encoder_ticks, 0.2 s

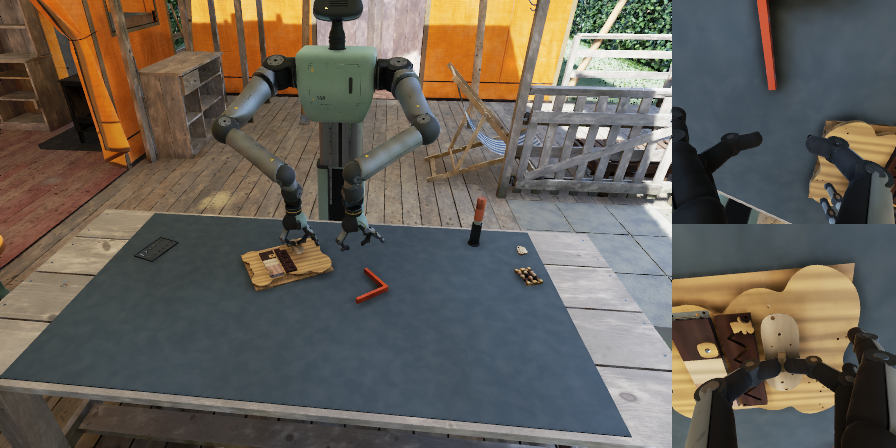R joints 66 27 -103 91 -64 -21 31, 444 -115 57, -1 2 -100, -50 86 3, 2, tips 0 -12 128, 23 78 145, 0 8 130, -23 78 145. L joints 73 21 -104 83 -72 -13 -88, 496 116 99, -4 5 -100, 50 -87 -7, 44, tips 0 32 129, 23 -102 129, 0 -30 131, -23 -102 129. Torso joints 869. Base. Camera 1803 200 987, -85 -10 -52, -12 99 0
2795,2358,871,3086,1315,1811,2403,2,0,-12,128,23,78,145,0,8,130,-23,78,145,2879,2289,864,2994,1232,1898,1047,44,0,32,129,23,-102,129,0,-30,131,-23,-102,129,869,0,0,2048

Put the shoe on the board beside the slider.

2788,2360,868,3080,1326,1807,2394,0,0,-8,126,23,78,145,0,0,126,-23,78,145,2879,2289,865,2994,1232,1898,1047,44,0,32,129,23,-102,129,0,-30,131,-23,-102,129,869,0,0,2048
